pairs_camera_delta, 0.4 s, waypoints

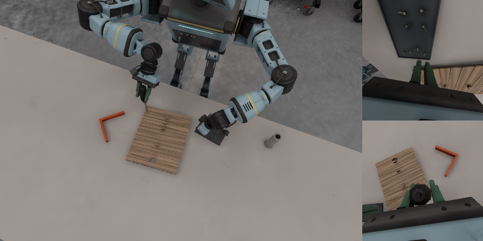R -177 -111 992, -28 80 53, -89 -42 16, 35. L 94 32 1105, -33 17 93, -66 66 -35, 9. Base. Camera 1811, 5 -43 -90

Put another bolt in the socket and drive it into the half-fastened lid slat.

R: position x=+0 y=+0 z=+0 grip=-35 | L: position x=+1 y=+5 z=+11 rotation rx=+0.1 ry=+0.4 rz=-0.5 grip=+1 | base forward=+0 left=+0 turn_left=+0.0
